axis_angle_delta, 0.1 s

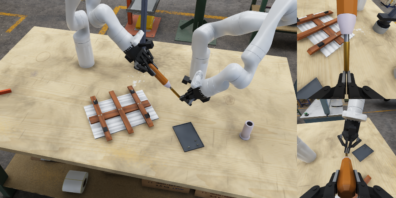R 336 125 257, 4 69 -72, 99 -10 -4, 30. L 350 283 125, -27 -60 -76, -96 22 17, 2. Camera 1254 307 1014, -69 -15 -71, -21 98 0

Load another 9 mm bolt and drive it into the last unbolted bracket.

right position: 0.0 0.1 0.0; rotation: 0.94 -0.33 -0.09 0.4; gripper: 0.0
left position: 0.0 -0.1 0.1; rotation: -0.94 0.25 -0.24 0.2; gripper: 0.0
